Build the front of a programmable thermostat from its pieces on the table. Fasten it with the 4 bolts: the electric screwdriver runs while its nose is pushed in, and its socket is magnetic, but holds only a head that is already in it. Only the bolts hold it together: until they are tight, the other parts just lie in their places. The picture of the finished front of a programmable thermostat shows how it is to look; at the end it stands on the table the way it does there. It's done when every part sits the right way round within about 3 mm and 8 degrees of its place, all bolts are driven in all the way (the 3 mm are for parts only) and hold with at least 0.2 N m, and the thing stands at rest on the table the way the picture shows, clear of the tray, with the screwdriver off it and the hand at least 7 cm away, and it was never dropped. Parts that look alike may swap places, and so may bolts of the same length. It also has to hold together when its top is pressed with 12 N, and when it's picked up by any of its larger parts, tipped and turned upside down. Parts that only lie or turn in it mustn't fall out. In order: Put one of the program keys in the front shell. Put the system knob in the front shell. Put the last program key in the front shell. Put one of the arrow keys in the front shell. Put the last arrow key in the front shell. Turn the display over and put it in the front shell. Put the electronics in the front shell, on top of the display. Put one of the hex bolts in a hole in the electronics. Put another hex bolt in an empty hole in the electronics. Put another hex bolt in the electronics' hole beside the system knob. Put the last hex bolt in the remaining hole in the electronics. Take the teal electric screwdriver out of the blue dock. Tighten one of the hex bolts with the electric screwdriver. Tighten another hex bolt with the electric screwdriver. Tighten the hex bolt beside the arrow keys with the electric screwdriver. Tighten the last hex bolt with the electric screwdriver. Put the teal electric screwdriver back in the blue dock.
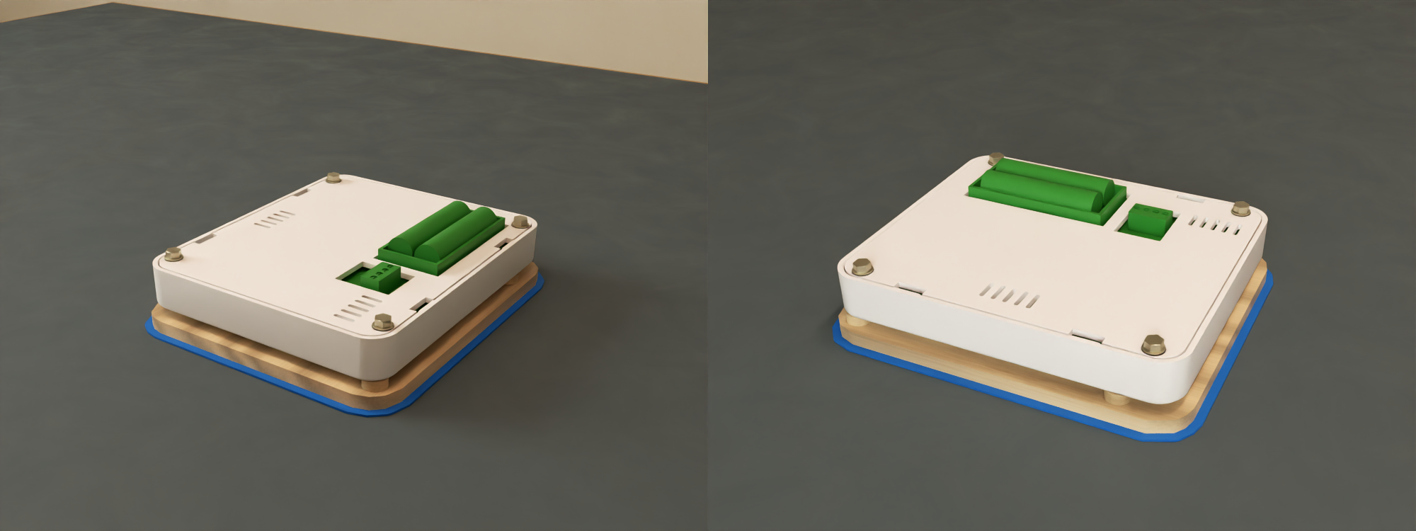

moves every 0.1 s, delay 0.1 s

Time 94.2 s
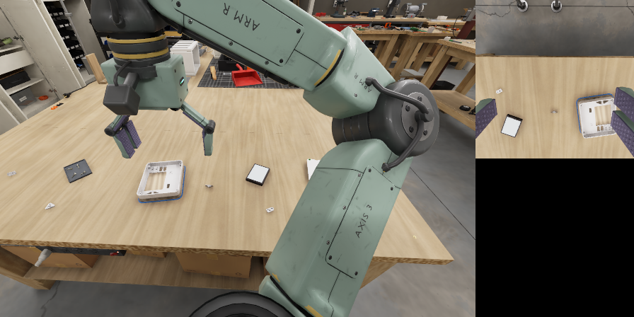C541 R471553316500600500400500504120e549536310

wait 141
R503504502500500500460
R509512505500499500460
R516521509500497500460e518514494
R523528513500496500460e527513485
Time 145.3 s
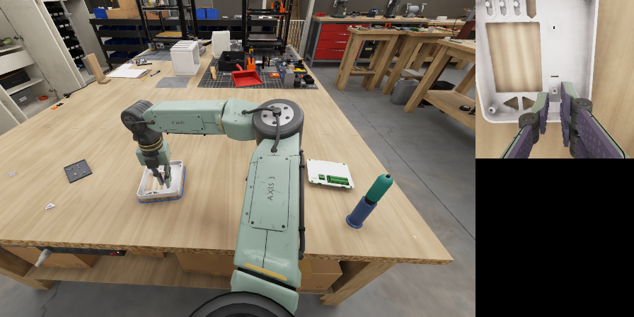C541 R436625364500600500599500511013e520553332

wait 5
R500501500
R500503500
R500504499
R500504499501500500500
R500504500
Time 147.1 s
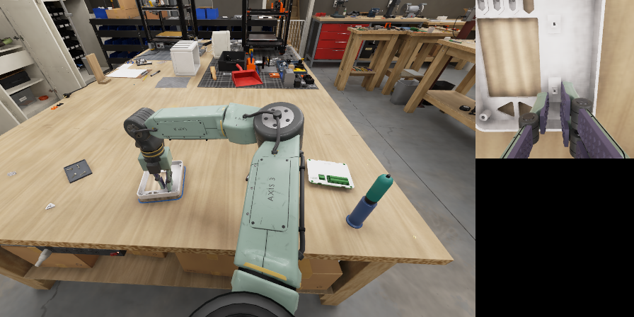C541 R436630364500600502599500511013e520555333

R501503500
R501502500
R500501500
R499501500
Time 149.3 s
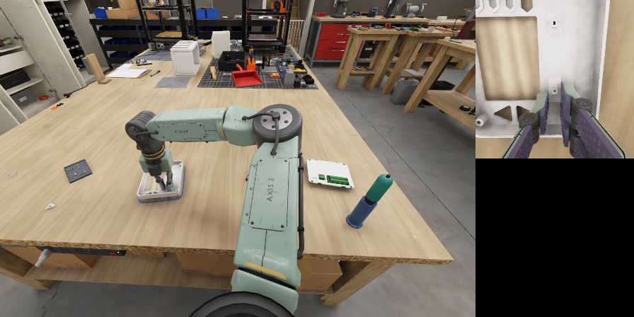C541 R436632364500600501599500511013e520556333

hold
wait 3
R500501500501500500514
R500501500501500500505
hold
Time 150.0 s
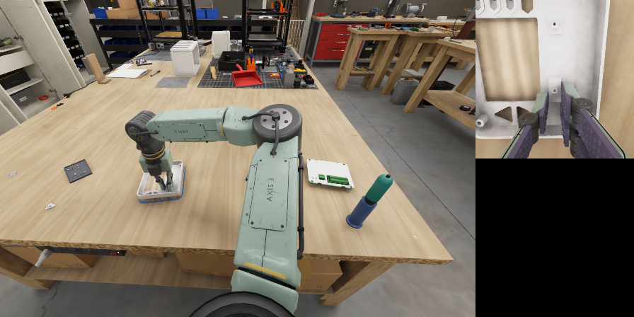C541 R436632364500600502599500511016e520556333

hold
hold
hold
hold
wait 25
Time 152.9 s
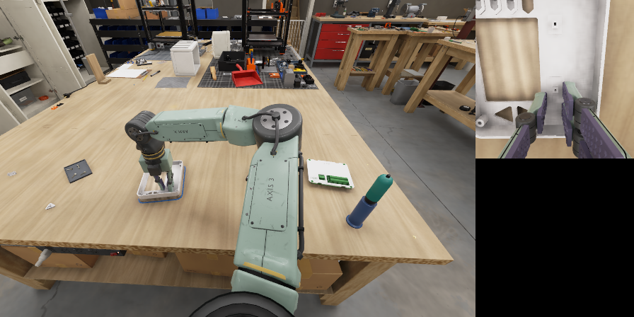C541 R436632364500600502599500511018e520556333

hold
hold
hold
hold
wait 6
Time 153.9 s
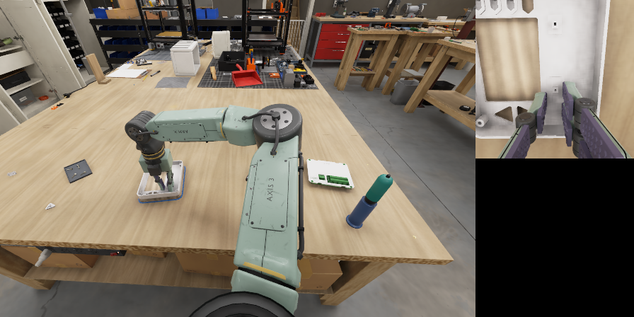C541 R436632364500600502599500511018e520556333

hold
hold
hold
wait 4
R501496501
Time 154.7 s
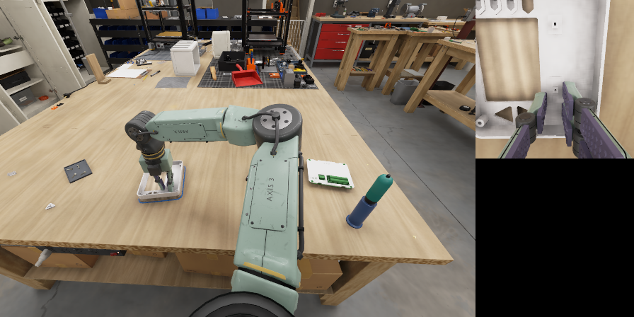C541 R436632364500600502599500511018e520556333

R501486501
R494476502500498500532
R481472505500495500500
R468478507499492500500
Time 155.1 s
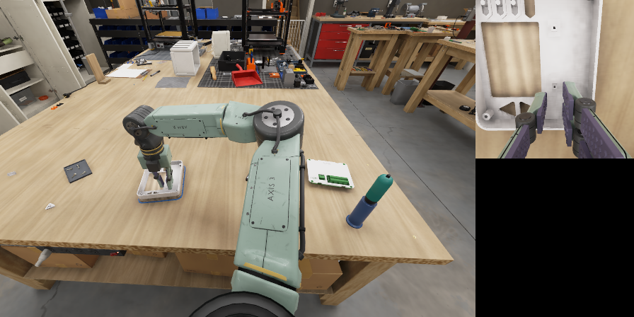C542 R435626364500600502599500512020e519554332

R458489508499489500500
R453497509499487500500
R453501509499487500500
R458501508500489500500
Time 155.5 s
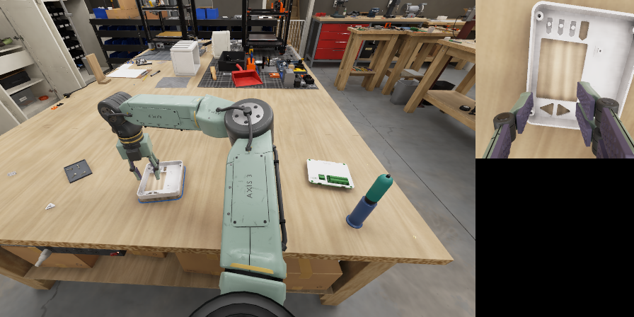C541 R419620368500600500596500527050e503555335

R468500507501492500500
R479499505501495500500
R492500503
R498500501
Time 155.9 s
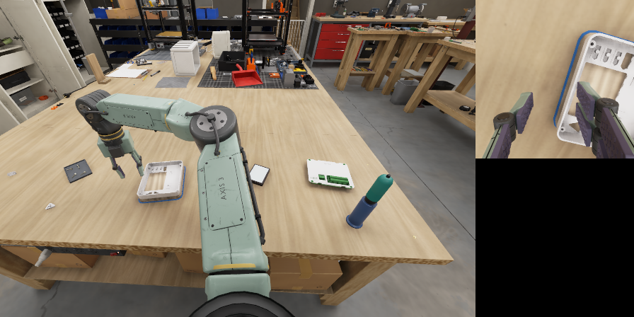C541 R405620371500600500592500539050e488558335

hold
hold
hold
B500501500
B500503500
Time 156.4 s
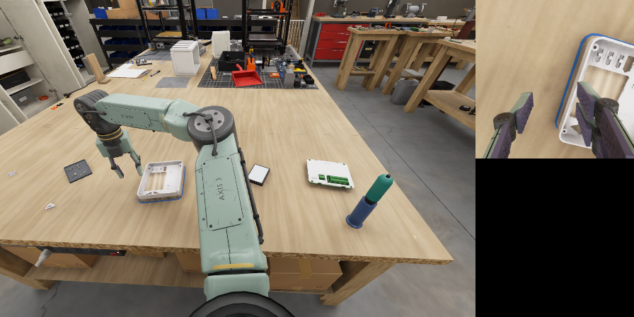C541 R404620371500600500592500539050e487558335

B500507500
B501510500
B501514500
B501517500
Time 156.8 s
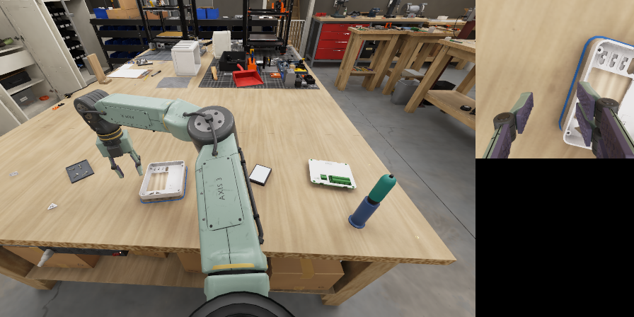C541 R404620371500600500592500539050e487558335

B501520500
B501523500
B501526500
B501529501
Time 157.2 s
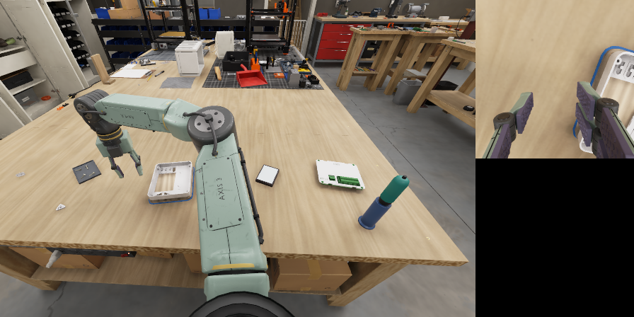C541 R404620371500600500592500539050e487558335

B502532501
B502534500
B502536500
B502538500
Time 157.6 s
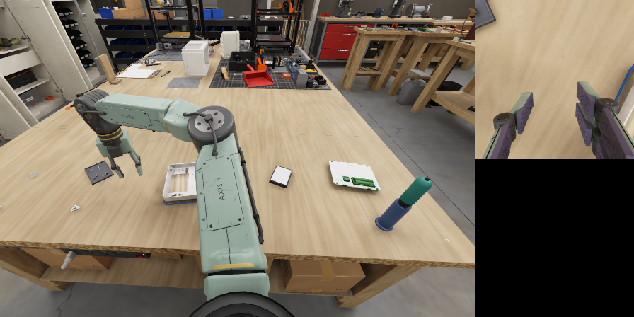C542 R404620371500600500592500539050e487558335

B502540500
B502542500
B502543501
B502545501
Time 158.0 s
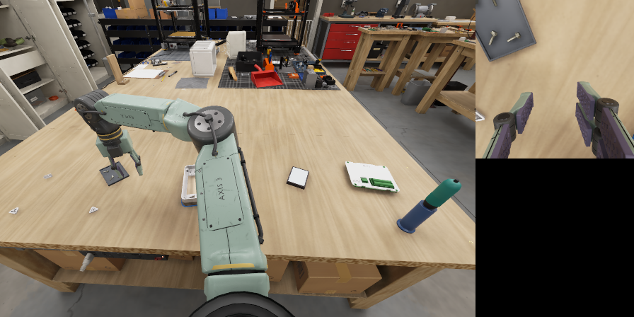C542 R404620371500600500592500539050e488558335

B502545500
B502545500
B503545500
B503546501
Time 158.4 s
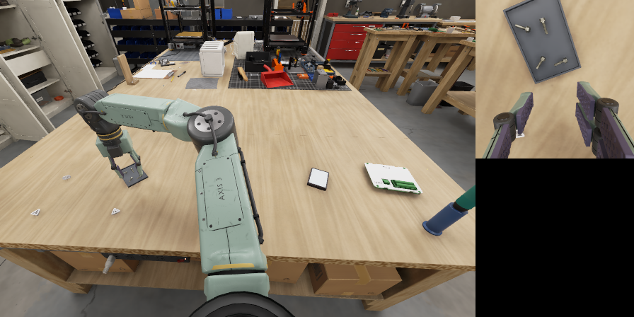C542 R404620371500600500592500539050e487558335

B502547501
B502546500
B502546500
B502544500
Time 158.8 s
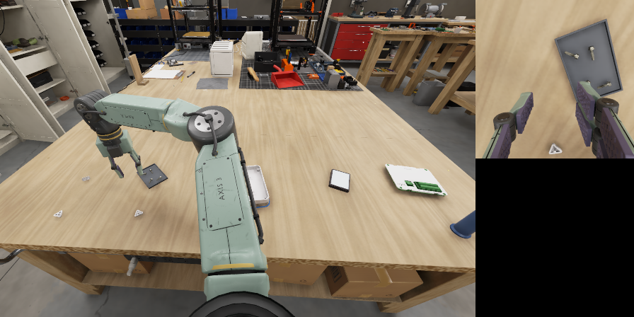C541 R404620371500600500592500539050e487558335

B502543500
B502541500
B502539501
B502538501
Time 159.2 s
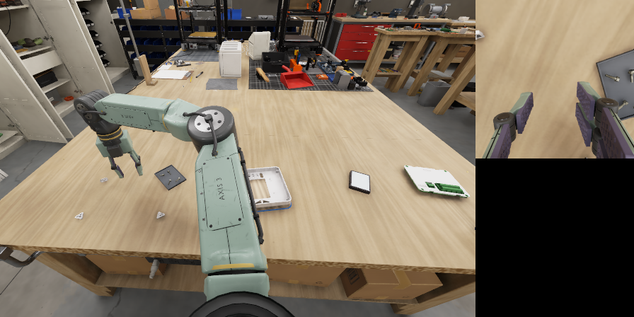C541 R404620371500600500592500539050e488558335

B502535500
B502534500
B502531500
B501528500
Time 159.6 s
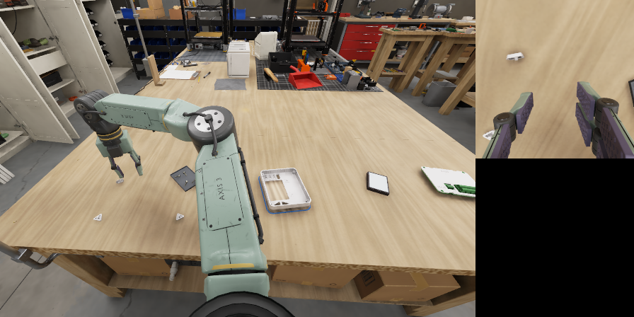C542 R404620371500600500592500539050e487558335

B501526500
B501523501
B501519501
B501516500
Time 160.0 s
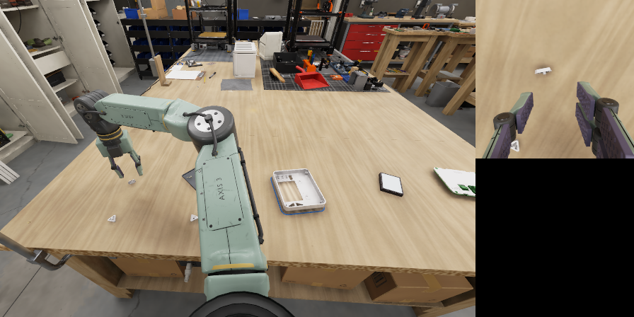C541 R404620371500600500592500539050e488558335

B501513500
B501510500
B500506500
hold
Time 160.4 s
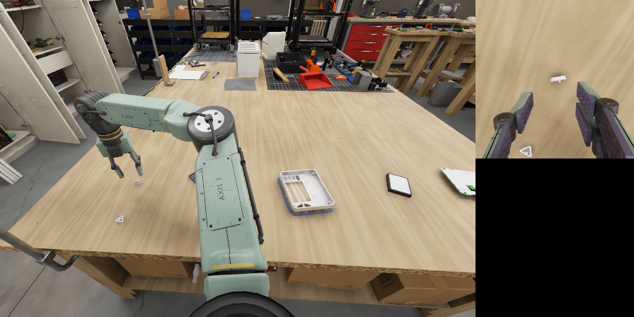C542 R404620371500600500592500539050e488558335

hold
hold
hold
hold
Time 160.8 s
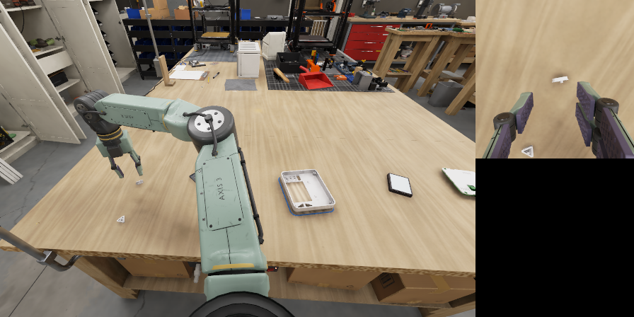C542 R404620371500600500592500539050e487558335

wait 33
R500500500500501500500
R500502501500509500500
R499504503500518500500
R499505504500528500500
R499506505500535500500
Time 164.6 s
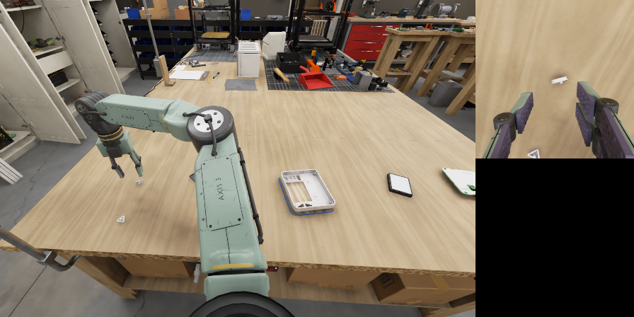C541 R404621371500600500596500527050e487558335

R500507506500538500500
R500508506500538500500
R499508506500539500500
R499508506500539500500
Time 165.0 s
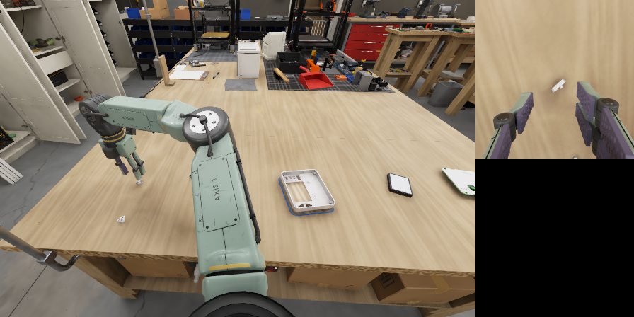C542 R404624374500600500597500474050e485559334

R499508506500538500500
R500509505501534500500
R499511504501527500500
R499512503500518500500
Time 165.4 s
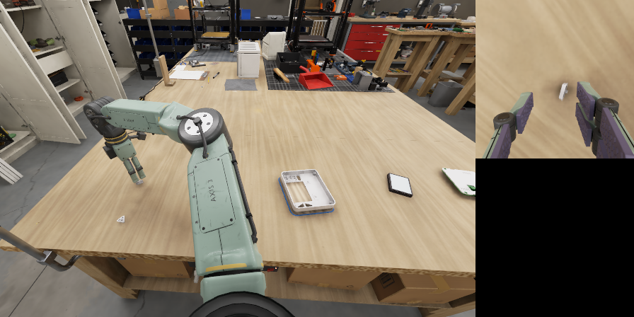C542 R404628376500600500569499427050e483559334

R499514502500509501500
R500514501
R499509503500500500500
R498502504
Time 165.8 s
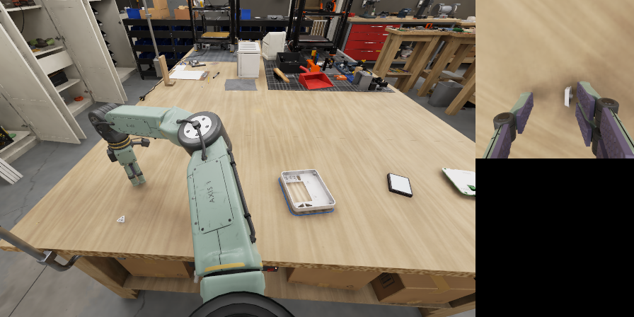C542 R403633377500600500555500417050e483562335

R497499505
R497498505
R497499505
R497499503
